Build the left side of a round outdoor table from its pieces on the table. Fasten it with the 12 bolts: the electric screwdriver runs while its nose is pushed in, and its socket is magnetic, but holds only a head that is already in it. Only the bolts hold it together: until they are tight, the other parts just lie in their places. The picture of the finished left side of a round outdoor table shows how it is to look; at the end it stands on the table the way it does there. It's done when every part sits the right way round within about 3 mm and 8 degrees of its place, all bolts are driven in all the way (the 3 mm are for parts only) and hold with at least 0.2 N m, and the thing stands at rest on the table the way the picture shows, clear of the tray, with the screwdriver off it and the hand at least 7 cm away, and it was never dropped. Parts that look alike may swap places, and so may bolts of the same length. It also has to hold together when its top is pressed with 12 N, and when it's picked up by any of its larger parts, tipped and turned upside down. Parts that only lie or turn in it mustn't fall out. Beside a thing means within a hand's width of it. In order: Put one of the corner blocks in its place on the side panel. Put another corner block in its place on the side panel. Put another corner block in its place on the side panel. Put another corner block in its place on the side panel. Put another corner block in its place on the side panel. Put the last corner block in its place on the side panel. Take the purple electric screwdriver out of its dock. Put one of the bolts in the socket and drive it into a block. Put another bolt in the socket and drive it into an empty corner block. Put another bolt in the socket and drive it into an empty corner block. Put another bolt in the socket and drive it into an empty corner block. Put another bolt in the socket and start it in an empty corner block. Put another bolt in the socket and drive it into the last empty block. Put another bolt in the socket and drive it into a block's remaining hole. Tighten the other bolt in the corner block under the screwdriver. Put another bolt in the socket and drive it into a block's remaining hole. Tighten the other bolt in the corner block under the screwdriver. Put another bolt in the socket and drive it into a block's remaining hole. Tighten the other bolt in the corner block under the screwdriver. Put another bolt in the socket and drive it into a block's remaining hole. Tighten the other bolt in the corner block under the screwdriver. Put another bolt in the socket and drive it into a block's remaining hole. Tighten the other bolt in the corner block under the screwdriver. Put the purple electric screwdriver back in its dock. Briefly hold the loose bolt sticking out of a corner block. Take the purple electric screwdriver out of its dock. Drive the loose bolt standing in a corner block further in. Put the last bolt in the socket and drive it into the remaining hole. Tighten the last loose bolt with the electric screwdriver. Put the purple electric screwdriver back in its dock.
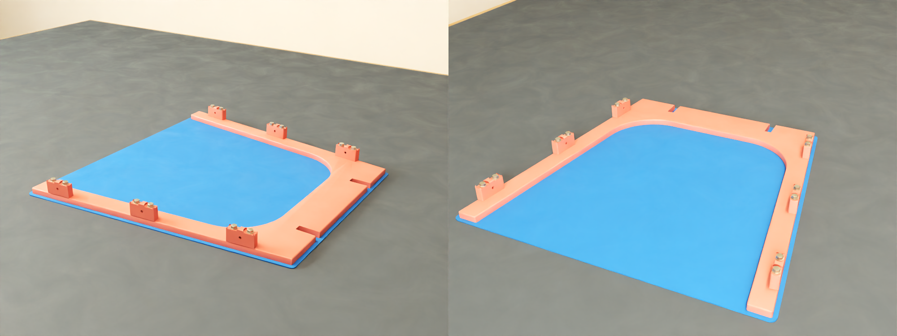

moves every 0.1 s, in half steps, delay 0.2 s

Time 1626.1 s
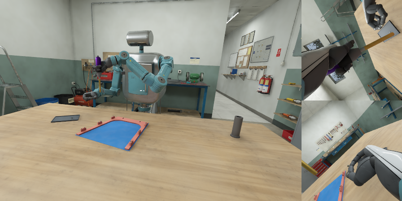C513 R403556473556505418417502444000t518540606i519552608m507545563e409565596 L408508458450536421584496445000t565404579i521470576m505473563e510525472

R524486505476498486500 L464500531503514503500
R519490503483498490500 L479508518
R511494504488498492500 L492512506
R506496504 L499508503502502499500
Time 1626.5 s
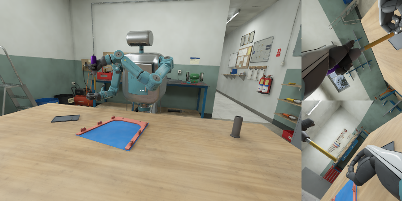C513 R408552474557485419418501442000t518540606i519552608m507545563e405563598 L399508465442536427578499437000t565404579i521470576m505473563e505524474

R503498501497498499500
hold
hold
L500498500
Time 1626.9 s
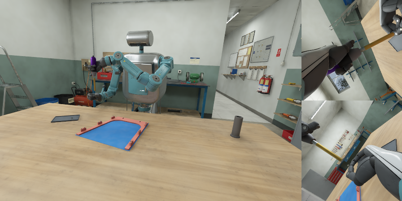C513 R408552474558481420419500441000t518540606i519552608m507545563e403563598 L398509466441537428577499436000t565404579i521470576m505473563e505525474

hold
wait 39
L499500503499504498500
L497500503499510498500
L498502505502520499500
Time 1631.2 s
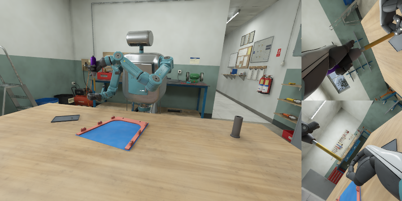C513 R408552474558481420419500441000t518540606i519552608m507545563e403563598 L398509466440537429576499435000t565404579i521470576m505473563e505525474

L497502508502528499500
L495502509500532500500
L493502510500534500500
L495502509502530499500
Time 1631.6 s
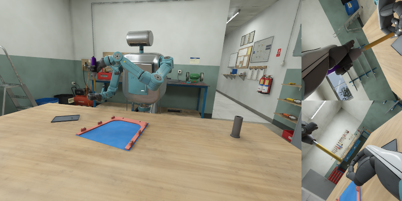C513 R408552474558481421419500441000t518540606i519552608m507545563e403563598 L397510468428536441563499423000t565404579i521470576m505473563e508522471

L496502506502522499500
L500506504502514499500
L501508502
L501506502
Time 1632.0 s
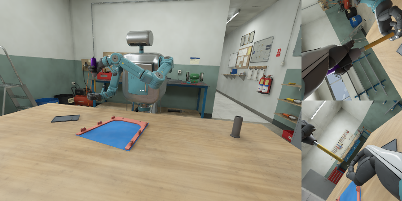C513 R408552474558481420419500441000t518540606i519552608m507545563e403563598 L396511470419537454549499413000t565404579i521470576m505473563e510520470

L501504502
L501502502
hold
hold
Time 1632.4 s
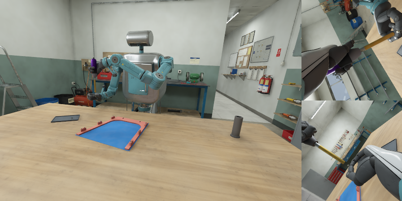C513 R408552474558481420419500441000t518540606i519552608m507545563e403563598 L396512470419537454549499413000t565404579i521470576m505473563e510521470

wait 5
Rt500506497
hold
hold
hold
hold
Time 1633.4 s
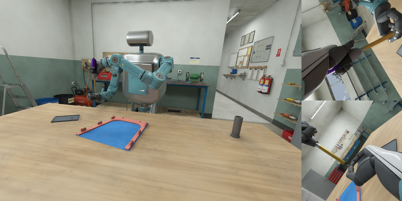C513 R408552474558481420419500441000t518540606i519552608m507545563e403563598 L396512470419537454549499413000t565404579i521470576m505473563e510521470

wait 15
Ri501495498
hold
hold
hold
hold
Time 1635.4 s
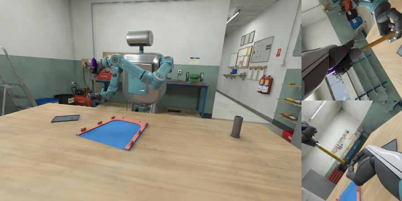C513 R408552474558481420419500441000t518540606i519552608m507545563e403563598 L396512470419537454549499413000t565404579i521470576m505473563e510521470

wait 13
L500502500
L502504499
L502506499
R500498500 L500506500
L500506500
